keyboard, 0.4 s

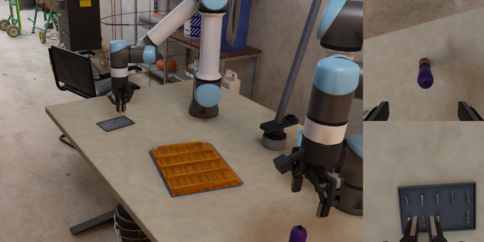R -246 708 1629, 2 100 -4, -82 0 -57, 13. L 288 491 679, -1 100 0, -32 0 95, 85. Camera 1547, 2 43 90, 100 -4 0

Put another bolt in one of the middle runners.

R> a10 f10 w17 i1 q1 j1
